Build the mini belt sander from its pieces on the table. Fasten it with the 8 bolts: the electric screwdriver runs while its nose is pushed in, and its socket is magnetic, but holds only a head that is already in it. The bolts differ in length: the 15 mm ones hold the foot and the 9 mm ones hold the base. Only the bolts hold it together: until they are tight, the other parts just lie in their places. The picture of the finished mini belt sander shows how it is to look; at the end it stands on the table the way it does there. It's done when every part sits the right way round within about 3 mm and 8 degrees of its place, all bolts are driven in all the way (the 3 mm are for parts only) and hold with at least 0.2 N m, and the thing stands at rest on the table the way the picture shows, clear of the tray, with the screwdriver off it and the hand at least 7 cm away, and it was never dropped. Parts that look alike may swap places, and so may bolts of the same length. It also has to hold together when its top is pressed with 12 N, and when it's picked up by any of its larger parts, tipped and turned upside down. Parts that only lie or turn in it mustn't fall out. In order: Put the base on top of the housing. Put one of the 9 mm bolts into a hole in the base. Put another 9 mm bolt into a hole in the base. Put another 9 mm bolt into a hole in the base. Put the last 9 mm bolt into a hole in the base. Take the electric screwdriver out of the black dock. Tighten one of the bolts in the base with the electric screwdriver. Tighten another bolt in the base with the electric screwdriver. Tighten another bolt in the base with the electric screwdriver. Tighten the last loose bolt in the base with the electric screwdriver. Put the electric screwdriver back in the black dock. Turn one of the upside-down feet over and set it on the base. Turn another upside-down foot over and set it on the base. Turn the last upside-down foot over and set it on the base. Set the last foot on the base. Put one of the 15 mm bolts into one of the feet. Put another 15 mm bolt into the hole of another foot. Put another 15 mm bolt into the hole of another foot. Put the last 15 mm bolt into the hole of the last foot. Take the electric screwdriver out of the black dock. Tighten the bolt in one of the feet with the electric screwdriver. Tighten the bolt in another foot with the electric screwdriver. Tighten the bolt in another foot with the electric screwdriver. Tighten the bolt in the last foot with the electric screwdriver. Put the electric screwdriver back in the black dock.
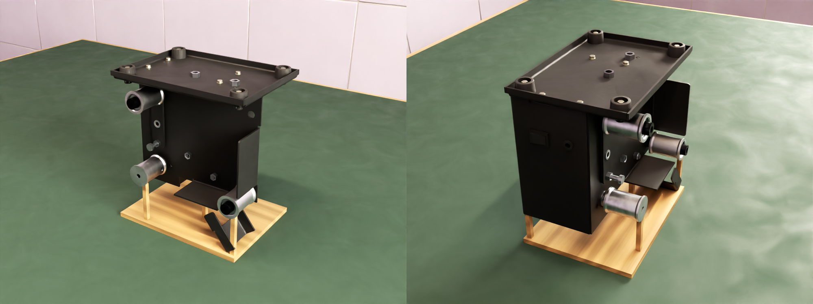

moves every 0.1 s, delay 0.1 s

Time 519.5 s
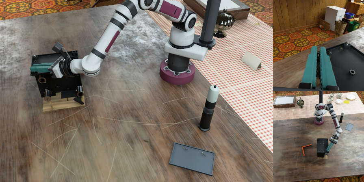C542 R408649445409527531533500595006

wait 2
R500501500
hold
R500502500
hold
R500502500
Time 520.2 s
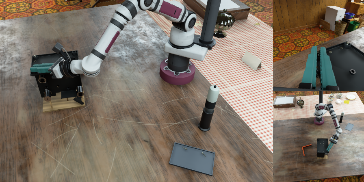C542 R408650445409527531532500595006

hold
hold
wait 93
R500500500500500500514
R500500500500500500506
